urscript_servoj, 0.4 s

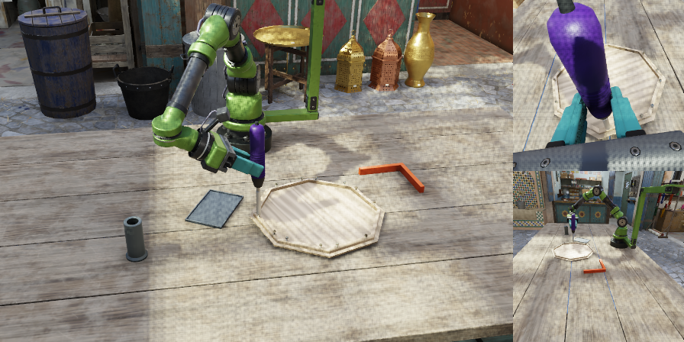R joints 19 40 -11 88 -87 -120 -104, 412 -34 918, -7 86 -50, 99 11 4, 33. Camera 1481 -205 1527, -86 14 -50, 16 99 1
servoj([0.3384, 0.7047, -0.1996, 1.5403, -1.5194, -2.1004, -1.8066])
rq_move(164)

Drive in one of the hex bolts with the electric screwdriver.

servoj([0.3286, 0.7186, -0.1942, 1.5085, -1.5300, -2.1048, -1.7437])
rq_move(254)
